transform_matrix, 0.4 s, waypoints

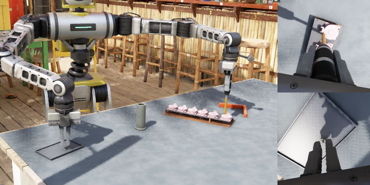R 519 -176 34, 0 0 -100, 18 98 0, 9. L 471 551 165, 1 0 -100, 70 -71 0, 30. Base. Camera 1734 -404 589, -88 37 -29, 38 92 2
right matrix: -0.984 0.178 0.004 0.519 0.178 0.984 -0.001 -0.176 -0.004 0.000 -1.000 0.034; gripper: 0.009
left matrix: 0.712 0.702 0.007 0.471 0.702 -0.712 0.004 0.551 0.008 0.002 -1.000 0.165; gripper: 0.030
base: 0.000 0.000 0.000

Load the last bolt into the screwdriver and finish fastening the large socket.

right matrix: -0.998 0.069 0.003 0.525 0.069 0.998 0.000 -0.175 -0.003 0.000 -1.000 0.040; gripper: 0.019
left matrix: 0.712 0.702 0.005 0.470 0.702 -0.712 0.005 0.551 0.007 0.000 -1.000 0.163; gripper: 0.000
